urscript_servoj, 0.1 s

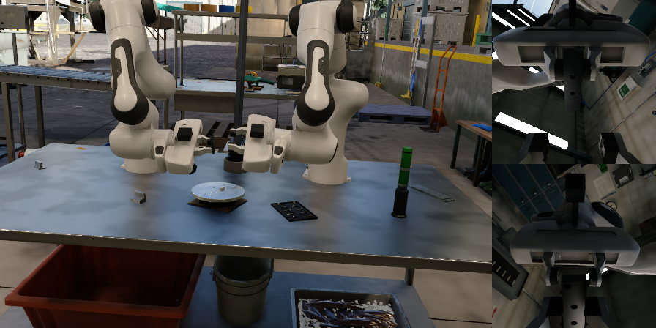R joints -12 26 28 127 101 75 55, 555 -36 989, 5 100 5, -87 2 49, 16. L joints 31 23 -18 126 110 90 -117, 571 35 1015, 4 -100 7, 87 0 -50, 40. Camera 1883 149 1309, -96 -6 -27, -7 100 4
servoj([-0.2028, 0.4528, 0.4838, 2.2244, 1.7549, 1.3012, 0.9578]) # right
rq_move(203) # right
servoj([0.5480, 0.4085, -0.3201, 2.1918, 1.9222, 1.5787, -2.0474]) # left
rq_move(129) # left

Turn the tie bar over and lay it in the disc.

servoj([-0.2068, 0.4651, 0.4875, 2.2193, 1.7550, 1.3240, 0.9696]) # right
rq_move(254) # right
servoj([0.5521, 0.4073, -0.3127, 2.1913, 1.9360, 1.5700, -2.0478]) # left
rq_move(119) # left
